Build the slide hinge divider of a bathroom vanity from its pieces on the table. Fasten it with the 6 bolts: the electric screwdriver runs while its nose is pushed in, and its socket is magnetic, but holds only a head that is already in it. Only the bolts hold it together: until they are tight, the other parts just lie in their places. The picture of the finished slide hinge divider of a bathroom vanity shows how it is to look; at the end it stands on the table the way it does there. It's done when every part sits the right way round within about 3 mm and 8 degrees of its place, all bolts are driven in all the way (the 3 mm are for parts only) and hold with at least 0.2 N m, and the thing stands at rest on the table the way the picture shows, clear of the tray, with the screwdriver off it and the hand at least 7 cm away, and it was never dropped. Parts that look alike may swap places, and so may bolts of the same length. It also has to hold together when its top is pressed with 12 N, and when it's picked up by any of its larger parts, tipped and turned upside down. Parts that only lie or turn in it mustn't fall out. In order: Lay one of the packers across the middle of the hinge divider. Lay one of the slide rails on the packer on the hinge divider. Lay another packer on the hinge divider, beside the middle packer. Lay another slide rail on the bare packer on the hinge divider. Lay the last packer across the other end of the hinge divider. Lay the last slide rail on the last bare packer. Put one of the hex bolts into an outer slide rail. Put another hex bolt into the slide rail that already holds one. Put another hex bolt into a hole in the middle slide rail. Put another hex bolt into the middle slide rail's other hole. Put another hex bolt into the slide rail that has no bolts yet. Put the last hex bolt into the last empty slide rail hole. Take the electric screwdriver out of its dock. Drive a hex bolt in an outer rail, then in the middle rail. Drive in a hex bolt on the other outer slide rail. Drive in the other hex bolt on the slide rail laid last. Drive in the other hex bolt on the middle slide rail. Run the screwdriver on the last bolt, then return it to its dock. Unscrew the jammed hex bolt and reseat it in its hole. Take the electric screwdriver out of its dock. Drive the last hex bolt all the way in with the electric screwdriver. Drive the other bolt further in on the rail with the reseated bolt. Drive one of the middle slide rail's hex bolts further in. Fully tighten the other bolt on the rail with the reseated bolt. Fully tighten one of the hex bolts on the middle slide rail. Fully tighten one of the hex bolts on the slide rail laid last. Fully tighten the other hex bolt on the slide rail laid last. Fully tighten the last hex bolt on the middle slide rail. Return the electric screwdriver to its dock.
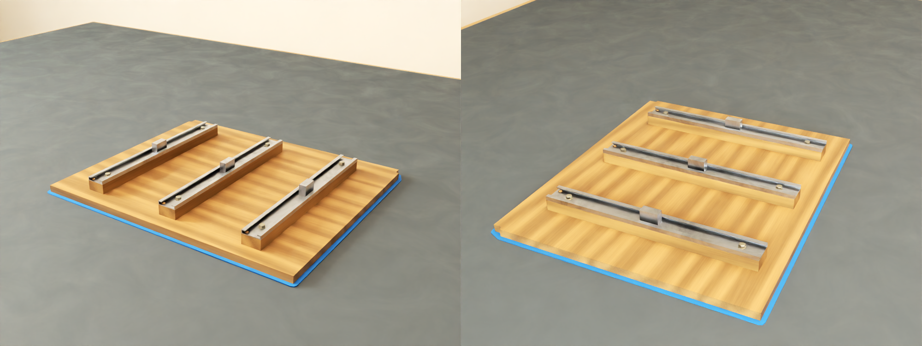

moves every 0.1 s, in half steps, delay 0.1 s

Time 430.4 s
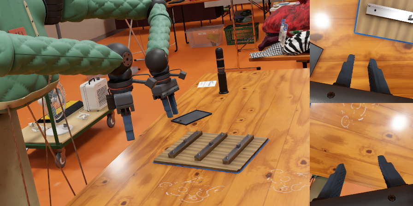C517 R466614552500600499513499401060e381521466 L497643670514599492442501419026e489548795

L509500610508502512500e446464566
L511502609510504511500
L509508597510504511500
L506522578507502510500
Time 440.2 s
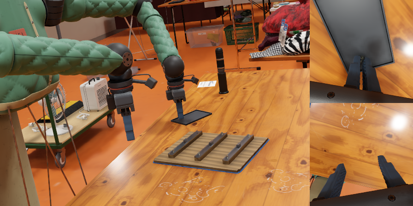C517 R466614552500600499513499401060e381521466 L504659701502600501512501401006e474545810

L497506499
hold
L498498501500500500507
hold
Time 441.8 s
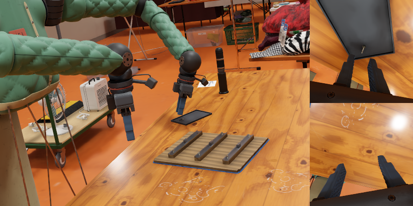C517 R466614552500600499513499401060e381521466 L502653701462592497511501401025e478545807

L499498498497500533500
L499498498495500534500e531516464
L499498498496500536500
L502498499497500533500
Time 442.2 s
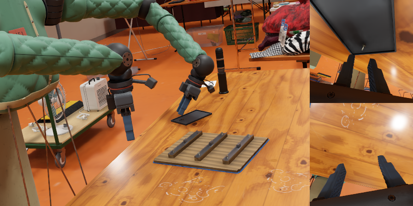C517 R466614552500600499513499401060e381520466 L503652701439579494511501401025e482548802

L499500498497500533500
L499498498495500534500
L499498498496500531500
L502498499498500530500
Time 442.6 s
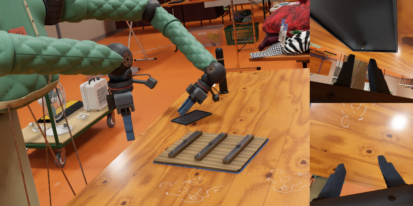C517 R466614552500600499513499401060e381520466 L503652700424564492511501401025e485552798

L502498499497500524500
L499498498
hold
hold
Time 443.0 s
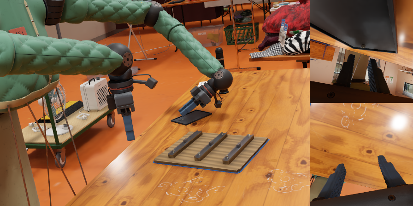C517 R466614552500600499513499401060e381520466 L503652700416553491511500401025e488556793

hold
hold
hold
hold
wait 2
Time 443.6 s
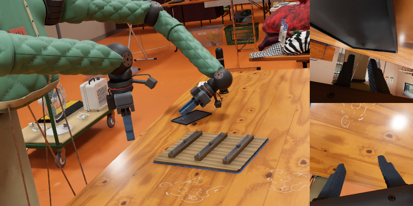C517 R466614552500600499513499401060e381520466 L503652700416553491511501401025e488556793

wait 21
L497498499500500500489
L498502501500502500500
L498506501
L498508501502502499500
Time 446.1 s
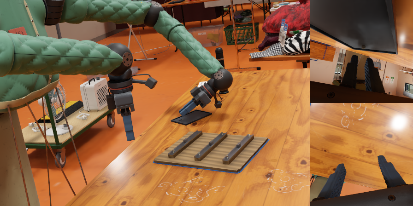C517 R466614552500600499513499401060e381520466 L503653700416553492510501401014e488556793

L498508501
L498508501
L497508499
L497506499
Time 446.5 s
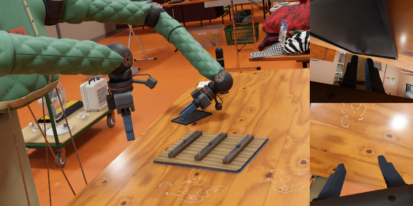C517 R466614552500600499513499401060e381520466 L503656701416553492510501400014e489557792

L497506499
L497504499500500500500
L497504499
L498504501
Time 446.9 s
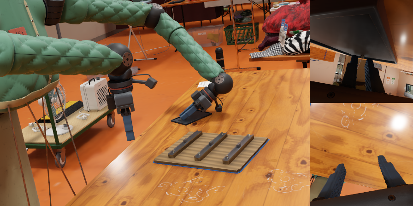C517 R466614552500600499513499401060e381520466 L503657701416553492510501400014e489558791

L498502501
L497496499
hold
hold
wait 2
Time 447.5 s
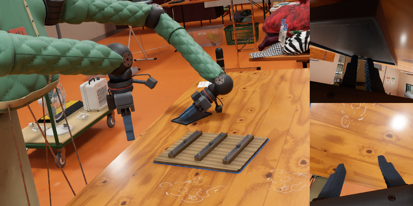C517 R466614552500600499513499401060e381520466 L503658701416553492510501400014e489558791

hold
hold
hold
L498498501500500500485
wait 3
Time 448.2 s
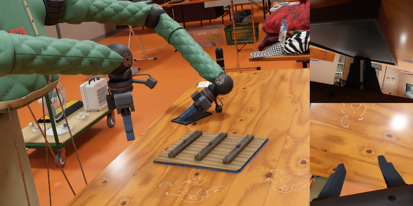C517 R466614552500600499513499401060e381520466 L503658701416553492510501400006e489558791

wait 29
L497486499
L497464499
L498448496497500495500
L501442493491502482500
L503446487488504472500
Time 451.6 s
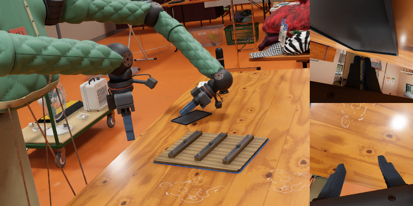C517 R466614552500600499513499401060e381520466 L503652701416554492510500400006e488556794

L504454478486506469500
L504466469485508467500
L505476461487508466500
L506482454487508466500
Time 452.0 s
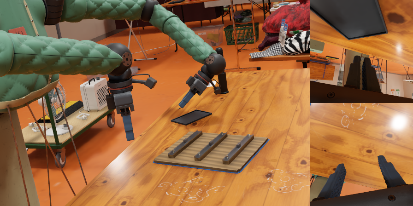C517 R466614552500600499513499401060e381520466 L505643697430570489504489401006e484550800

L505488453487508466500e510490493
L505490453489508465500
L507492452491510464500
L507494452492510466500
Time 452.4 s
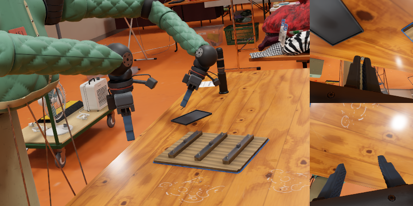C517 R466614552500600499513499401060e381520466 L507641685452586486492480402006e484547800

L507494452492510466500
L506494450493512465500
L506492450495512464500
L507492452495512464500
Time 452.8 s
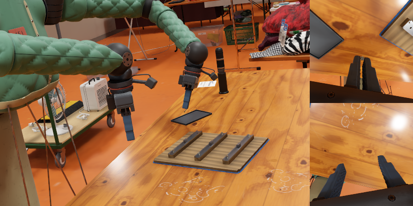C517 R466614552500600499513499401060e381520466 L509641676471594484480478405006e486547798

L506492454496512466500
L506492454498512465500
L505490453498514465500e527506466
L505490453500514464500
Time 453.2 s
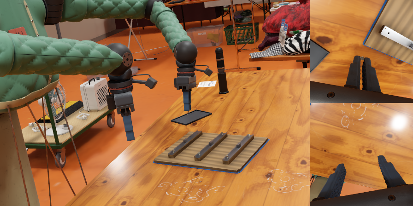C517 R466614552500600499513499401060e381520466 L511640666494598483466482408006e489548794

L507490452502512463500
L507494452502512465500
L507498452503512467500
L507508456503512467500
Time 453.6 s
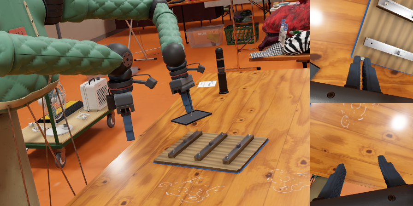C517 R466614552500600499513499401060e381520466 L514639655521596483452495412006e496552785

L506522463504510469500
L502532474503508476500
L501532488502504486500
L498526496e507512483
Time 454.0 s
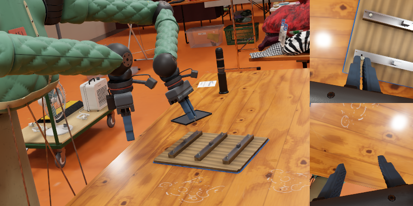C517 R466614552500600499513499401060e381520466 L515645648538591484447507416006e499558778

L498516501
L498510501
L496510502
L498506501
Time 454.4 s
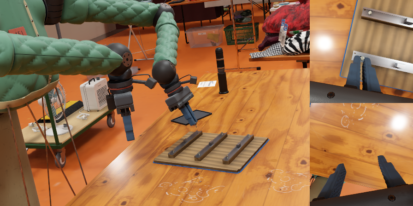C517 R466614552500600499513499401060e381520466 L515648647539591484447508416006e499558777

hold
hold
hold
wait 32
L498502501
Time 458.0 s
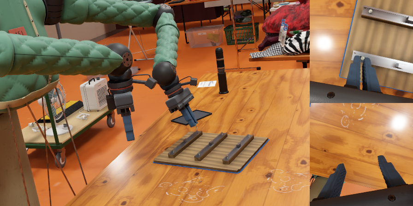C517 R466614552500600499513499401060e381520466 L515649648539591484447508416006e499559777

L498506501
L497508499
L497508499
L498508501
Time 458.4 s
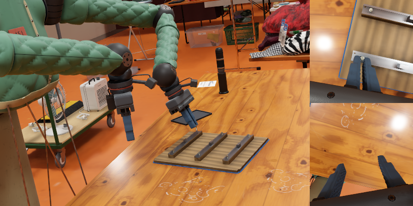C517 R466614552500600499513499401060e381520466 L515651647539591484447508416006e499560777

L498506501
L498504501
L498502501
L498502501
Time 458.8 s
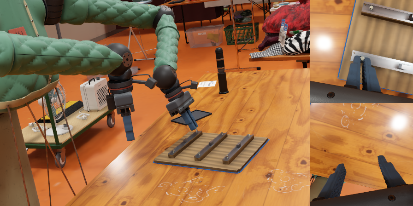C517 R466614552500600499513499401060e381520466 L515653648539591484447508416006e499561777

L498502501
L498502501
L500502500
L500504500
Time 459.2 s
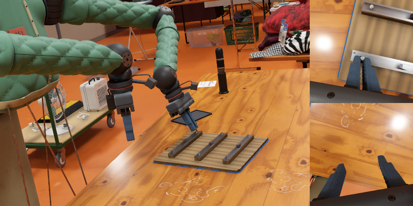C517 R466614552500600499513499401060e381520466 L515653648539591484447508416006e499561777

L498498501
hold
hold
hold
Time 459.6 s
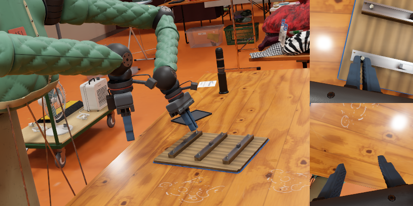C517 R466615552500600499513499401060e381520466 L515653648539591484447508416006e498561777

hold
hold
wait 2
L500494500
L500490500
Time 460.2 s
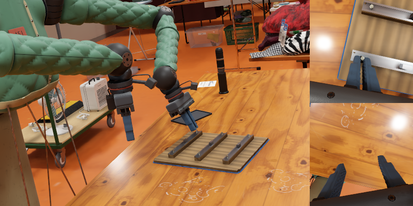C517 R466614552500600499513499401060e381520466 L515653648539591484447508416006e498561777

L497490499
hold
L498496501
hold
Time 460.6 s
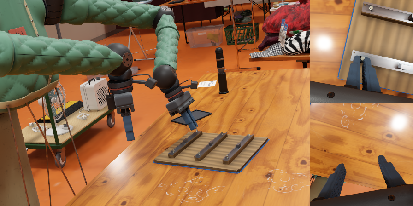C517 R466614552500600499513499401060e381520466 L515652648539591484447508416006e499561777

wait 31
L500498500
hold
L501500502
L501502502
L500504500
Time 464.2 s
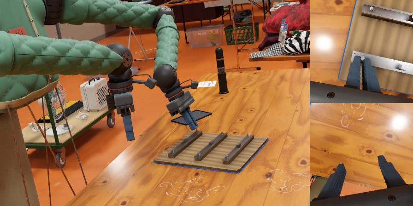C517 R466614552500600499513499401060e381520466 L516653648539591484447508416006e498561777

L497504499
L498504501
L498498501
L498494501
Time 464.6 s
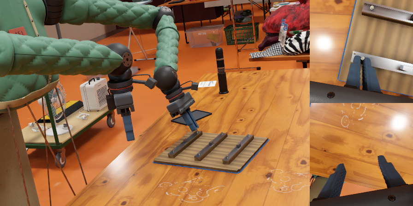C517 R466614552500600499513499401060e381520466 L516654648539591484447508416006e498562777

hold
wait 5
L498496501
L498492501
L498488501
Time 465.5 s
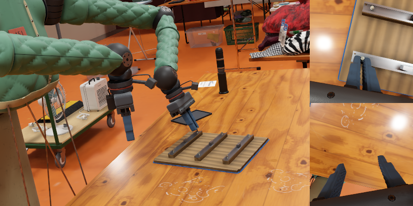C517 R466614552500600499513499401060e381520466 L516653648539591484447508416006e498561777

hold
hold
hold
hold
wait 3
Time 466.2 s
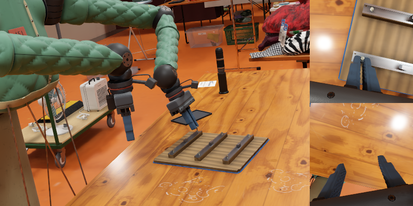C517 R466614552500600499513499401060e381520466 L516652648539591484447508416006e498561777

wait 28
L497498499
L497500499
L498502501
L498504501
L498504501
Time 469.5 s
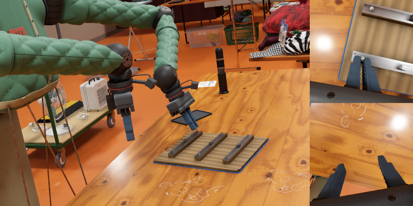C517 R466614552500600499513499401060e381520466 L516653648539591484447508416006e498561777

L498502501
L498502501
L498502501
L498502501
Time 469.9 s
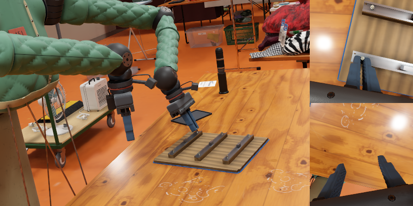C517 R466614552500600499513499401060e381520466 L516654648539591484447508416006e498562777

L498502501500502500514
L498502501500502500508
hold
hold
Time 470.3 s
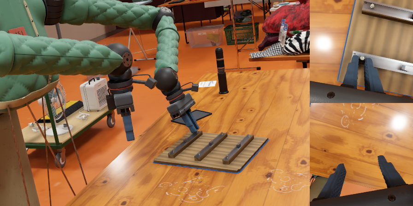C517 R466614552500600499513499401060e381520466 L516655648539591483446508416018e498562777

hold
hold
hold
hold
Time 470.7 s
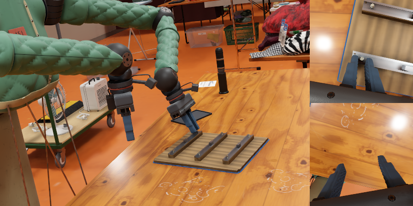C517 R466614552500600499513499401060e381520466 L516655648539591483446508416014e498562777

hold
hold
hold
hold
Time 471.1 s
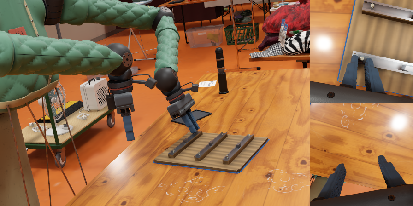C517 R466614552500600499513499401060e381520466 L516655648539591483446508416014e498562777

hold
hold
hold
hold
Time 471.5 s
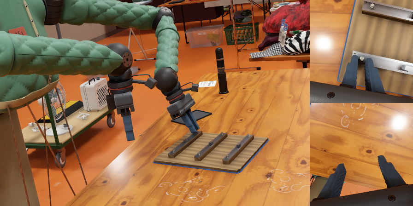C517 R466614552500600499513499401060e381520466 L516655648539591483446508416014e498562777

hold
hold
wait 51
L497494499
L497478499
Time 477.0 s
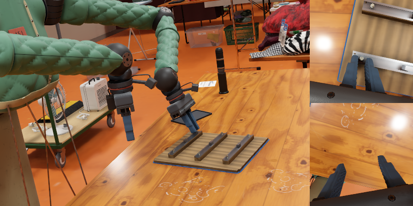C517 R466614552500600499513499401060e381520466 L516655648539591483446508416014e498562777

L497458499500500500540
L498442501500498500540
L499436503501496502540e507472501
L502432521499490507520
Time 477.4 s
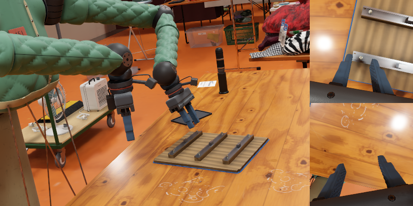C517 R466614552500600499513499401060e381520466 L516648647539591484447508416044e498559778

L509428545497480513500
L518434571497472515500
L526448586496470518500e466456562
L528456595497468520500
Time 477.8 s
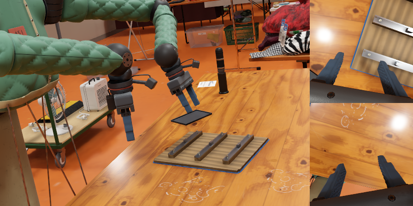C517 R466615552500600499513499401060e381520466 L518634656534593487458503409064e494551787

L528460594498468519500
L530460595500466518500
L529462593500466518500e460466545
L530460595500466518500
